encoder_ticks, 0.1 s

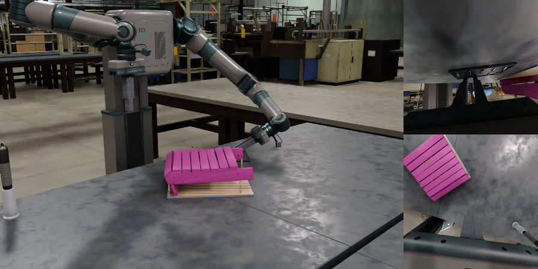R joints 116 64 -122 118 -84 77 40, 508 -380 313, 0 0 -100, 18 -98 0, 0. L joints 35 39 -57 68 113 -88 66, 452 209 19, -49 -72 -50, 83 -56 0, 15. Torso joints 811. Base. Camera 1766 -1172 582, -72 65 -24, 67 74 -1
3368,2778,657,3393,1089,2926,2502,0,2441,2497,1398,2825,3331,1041,2798,15,811,0,0,2048

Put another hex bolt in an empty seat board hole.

3368,2778,657,3393,1089,2926,2502,0,2441,2496,1397,2823,3330,1041,2797,0,811,0,0,2048
